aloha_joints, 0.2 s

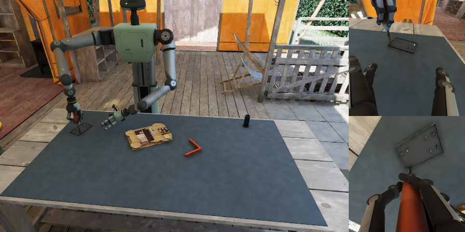R joints 87 54 -122 91 -54 -5 -11, 508 -387 126, 5 -2 -100, -74 67 -5, 26, tips 0 -15 144, 23 -8 143, 0 28 148, -23 -2 145. L joints 25 12 -61 72 -39 4 102, 413 -194 86, 0 -91 -42, -100 0 0, 126, tips 0 76 145, 23 -102 130, 0 -74 147, -23 -102 129. Torso joints 871. Base. Camera 1807 441 987, -85 -7 -52, -8 100 0
[0.429, 0.211, -1.059, 1.249, -0.678, 0.062, 1.787, 1.00, 0.000, 0.076, 0.145, 0.023, -0.102, 0.130, 0.000, -0.074, 0.147, -0.023, -0.102, 0.129, 1.519, 0.947, -2.129, 1.591, -0.944, -0.094, -0.191, 0.20, 0.000, -0.015, 0.144, 0.023, -0.008, 0.143, 0.000, 0.028, 0.148, -0.023, -0.002, 0.145, 0.871, 0.000, 0.000, 0.000]

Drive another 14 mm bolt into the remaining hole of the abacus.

[0.429, 0.212, -1.059, 1.249, -0.678, 0.062, 1.787, 1.00, 0.000, 0.076, 0.145, 0.023, -0.103, 0.128, 0.000, -0.074, 0.147, -0.023, -0.102, 0.129, 1.516, 0.963, -2.126, 1.597, -0.914, -0.082, -0.229, 0.09, 0.000, 0.009, 0.132, 0.023, -0.010, 0.143, 0.000, -0.003, 0.135, -0.023, -0.004, 0.145, 0.871, 0.000, 0.000, 0.000]
